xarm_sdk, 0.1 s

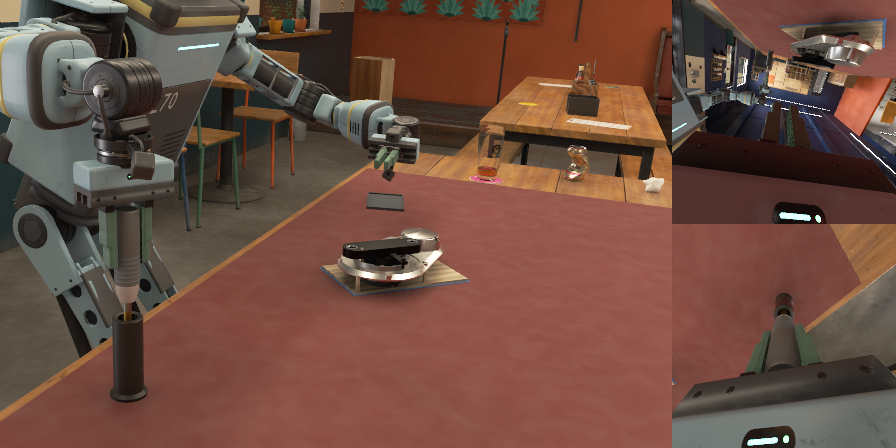R 389 -633 194, 1 -1 -100, -51 -86 0, 31. L 503 205 167, -1 -99 -17, 100 -1 0, 11. Base. Camera 907 -1447 532, -28 92 -29, 95 31 6
right.set_servo_cartesian([388.5, -633.3, 193.9, 179.9, -0.7, -30.5])
right.set_gripper_position(243)
left.set_servo_cartesian([503.2, 204.5, 166.7, -179.7, 80.1, 89.9])
left.set_gripper_position(84)
base.move(0.0, 0.0, 0.0)

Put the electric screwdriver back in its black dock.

right.set_servo_cartesian([387.9, -632.6, 186.9, 179.9, -0.6, -30.5])
right.set_gripper_position(164)
left.set_servo_cartesian([503.1, 204.8, 166.7, -180.0, 80.3, 89.6])
base.move(0.0, -0.1, 0.0)
